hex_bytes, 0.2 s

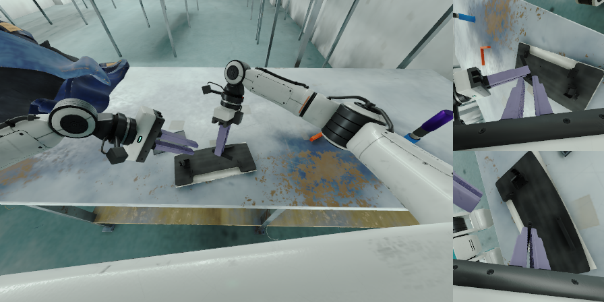R -27 445 322, -23 89 -39, 38 45 81, 6. L -108 372 283, 67 69 26, -54 70 -47, 16. Base. Head -6 54. Camera 527, 0 81 59, 100 0 0

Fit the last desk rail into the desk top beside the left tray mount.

793830861640733554FFC800800800800800800DF1800800800800800
